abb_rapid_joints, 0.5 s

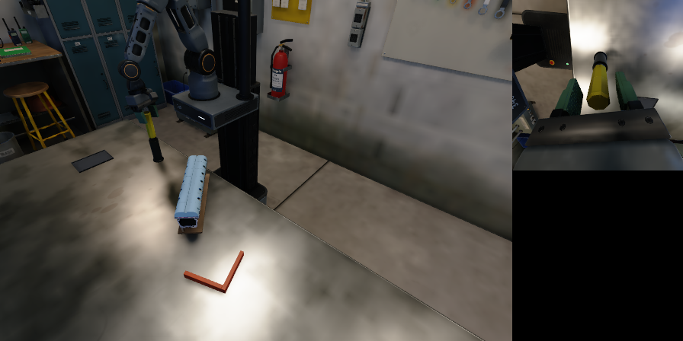R joints -1 16 130 19 38 61, 387 44 976, -5 19 -98, 97 26 0, 55. Torso joints 565. Base. Camera 835 1017 1476, -60 -51 -62, -66 75 2
MoveAbsJ [-1.1,15.7,130.4,18.7,38.3,61.2], vmax, fine, tool0;
g_MoveTo 54.6;
Set_torso [565.0];
Set_base [0.0,0.0,0.0];

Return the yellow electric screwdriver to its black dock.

MoveAbsJ [-0.9,6.9,127.9,15.3,49.3,65.8], vmax, fine, tool0;
Set_base [-0.1,0.0,0.0];
